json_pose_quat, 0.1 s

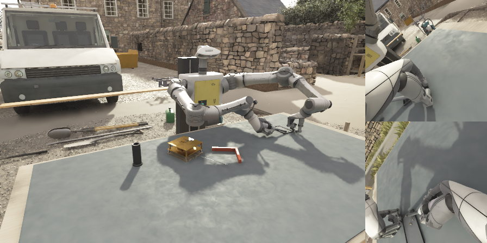R 562 188 43, 16 93 -32, 69 -34 -64, 21, tips 16 32 133, 25 69 134, 7 68 134, -11 46 61. L 611 349 5, 0 0 -100, 100 -10 0, 1, tips 18 -38 122, 19 -63 124, 7 -47 80, -11 -43 71. Base. Camera 1468 -893 549, -84 43 -33, 46 89 -1
{"right": {"position": [0.562, 0.188, 0.043], "rotation": [0.510, -0.770, -0.264, -0.279], "gripper": 0.021, "thumb": [0.016, 0.032, 0.133], "index": [0.025, 0.069, 0.134], "middle": [0.007, 0.068, 0.134], "ring": [-0.011, 0.046, 0.061]}, "left": {"position": [0.611, 0.349, 0.005], "rotation": [0.001, 0.740, 0.673, 0.000], "gripper": 0.001, "thumb": [0.018, -0.038, 0.122], "index": [0.019, -0.063, 0.124], "middle": [0.007, -0.047, 0.080], "ring": [-0.011, -0.043, 0.071]}, "base": [0.000, 0.000, 0.000]}

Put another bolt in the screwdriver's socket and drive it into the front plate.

{"right": {"position": [0.563, 0.188, 0.042], "rotation": [0.509, -0.771, -0.264, -0.277], "gripper": 0.006, "thumb": [0.011, 0.056, 0.124], "index": [0.023, 0.056, 0.129], "middle": [0.007, 0.063, 0.132]}, "left": {"rotation": [0.000, 0.740, 0.673, 0.000], "thumb": [0.018, -0.039, 0.122]}}
